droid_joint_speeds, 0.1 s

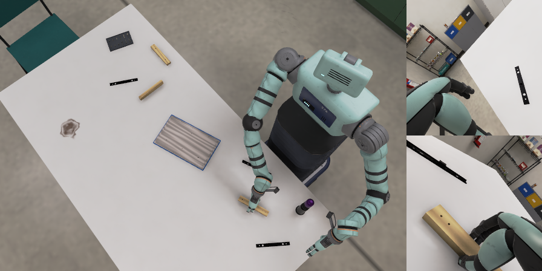R joints 77 -1 -111 53 54 -44 100, 498 106 13, 0 0 -100, 94 34 0, 24, tips 13 20 105, 18 57 105, 3 57 105. L joints 9 40 17 113 74 -105 38, 438 421 212, 0 -1 -100, -100 0 0, 81, tips 13 10 103, 18 -89 104, 3 -90 105. Torso joints 313. Base. Camera 827 243 1909, -19 -29 -94, -77 64 -5

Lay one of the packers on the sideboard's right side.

[0.30, 0.05, -0.22, 0.25, 0.19, -0.01, 0.24, 0.89, 0.000, 0.000, 0.000, 0.000, 0.000, 0.000, 0.000, 0.000, 0.000, 0.01, 0.02, 0.01, 0.01, 0.03, -0.02, 0.02, 0.00, 0.000, 0.000, 0.000, 0.000, 0.000, 0.000, 0.000, 0.000, 0.000, -0.008, 0.000, 0.000, 0.00]
